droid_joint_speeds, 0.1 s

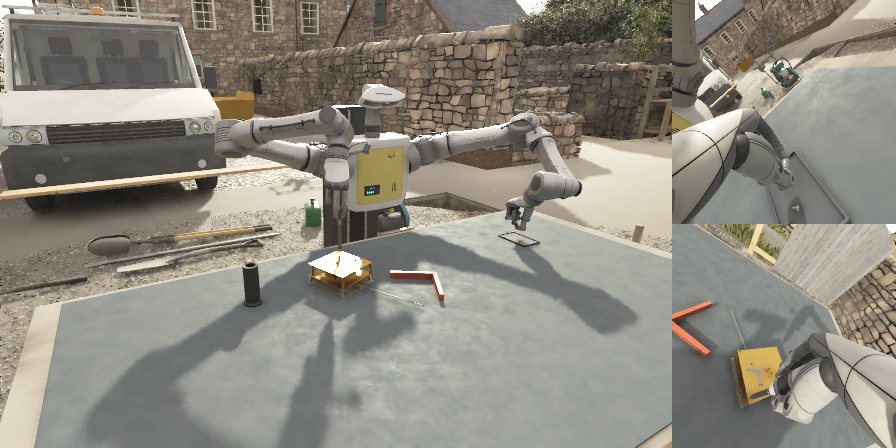R joints 87 98 -62 122 -96 94 -109, 472 -371 186, -11 -3 -99, 87 -48 -9, 21, tips 16 32 133, 26 69 134, 7 68 134, -11 46 61. L joints 98 60 -115 81 -55 104 13, 523 322 32, -9 2 -100, 96 -25 -10, 0, tips 19 -45 122, 20 -56 123, 7 -49 68, -11 -47 60. Torso joints 504. Base. Camera 1468 -893 549, -84 43 -33, 46 89 -1

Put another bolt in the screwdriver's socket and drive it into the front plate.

[-0.04, 0.00, -0.02, 0.04, -0.04, -0.05, 0.03, 0.95, 0.000, 0.000, 0.000, 0.000, 0.000, 0.000, 0.000, 0.000, 0.000, 0.000, 0.000, 0.000, 0.09, -0.09, -0.09, -0.28, 0.15, -0.19, 0.03, 1.00, 0.000, 0.000, 0.000, 0.000, 0.000, 0.000, 0.000, 0.000, 0.000, 0.000, 0.000, 0.000, 0.026, 0.000, 0.000, 0.00]
